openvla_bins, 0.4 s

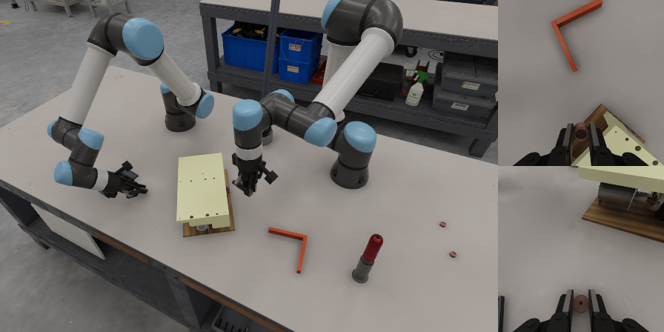R -422 87 1202, 61 23 75, 54 57 -62, 18. L 4 68 969, 3 72 69, -65 54 -53, 18. Camera 911, -2 -72 -69

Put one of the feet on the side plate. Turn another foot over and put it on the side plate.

128 128 128 128 128 128 36 76 163 144 128 143 141 35
